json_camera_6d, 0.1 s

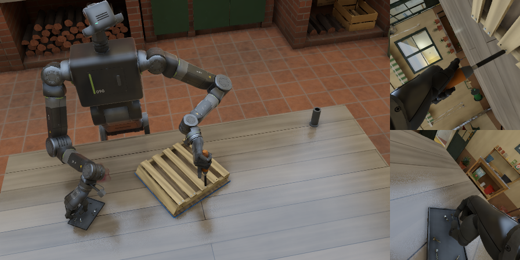R -500 367 1684, -5 77 63, -79 35 -50, 2, tips 17 34 106, 18 60 108, 6 43 74, -10 40 66, -21 39 59. L 87 152 1610, 86 49 -13, 47 -68 57, 0, tips 66 -96 78, 21 -30 72, 6 -28 61, -11 -27 55, -28 -40 70. Base. Camera 1415, -4 -73 -68
{"right": {"position": [-0.500, 0.367, 1.684], "rotation": [0.607, 0.526, -0.596, -0.793, 0.354, -0.496], "gripper": 0.002, "thumb": [0.017, 0.034, 0.106], "index": [0.018, 0.060, 0.108], "middle": [0.006, 0.043, 0.074], "ring": [-0.010, 0.040, 0.066], "little": [-0.021, 0.039, 0.059]}, "left": {"position": [0.087, 0.152, 1.610], "rotation": [-0.195, 0.547, 0.814, 0.471, -0.676, 0.567], "gripper": 0.000, "thumb": [0.066, -0.096, 0.078], "index": [0.021, -0.030, 0.072], "middle": [0.006, -0.028, 0.061], "ring": [-0.011, -0.027, 0.055], "little": [-0.028, -0.040, 0.070]}, "base": [0.000, 0.000, 0.000]}

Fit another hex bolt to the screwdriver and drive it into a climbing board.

{"right": {"position": [-0.499, 0.367, 1.684], "rotation": [0.607, 0.526, -0.596, -0.793, 0.354, -0.496], "gripper": 0.002, "thumb": [0.017, 0.034, 0.106], "index": [0.018, 0.059, 0.108], "middle": [0.006, 0.043, 0.073], "ring": [-0.010, 0.040, 0.066], "little": [-0.021, 0.040, 0.059]}, "left": {"position": [0.085, 0.149, 1.614], "rotation": [-0.197, 0.550, 0.812, 0.470, -0.674, 0.570], "gripper": 0.000, "thumb": [0.064, -0.095, 0.080], "index": [0.021, -0.029, 0.068], "middle": [0.006, -0.031, 0.059], "ring": [-0.011, -0.028, 0.051], "little": [-0.028, -0.040, 0.068]}, "base": [0.000, 0.000, 0.000]}
